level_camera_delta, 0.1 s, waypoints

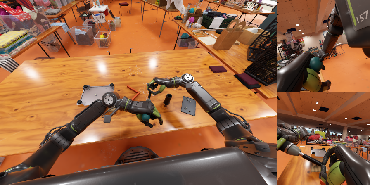R 62 432 336, -68 63 -37, -73 -58 36, 0, tips 18 40 106, 21 53 107, 6 44 67, -10 41 60, -22 40 55. L 73 406 143, 58 71 -39, -79 61 -6, 20, tips 15 -22 124, 15 -71 125, 6 -44 74, -9 -37 71, -22 -33 68. Base. Head -8 52. Camera 611, 0 79 62, 100 0 0

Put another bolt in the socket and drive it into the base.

R499499499506510529500t501509495i500491494m500500498r500501499l501501499 L499500501501499501501t500501500i500500500m500500498r499494489l500493483 B500500500 E498500
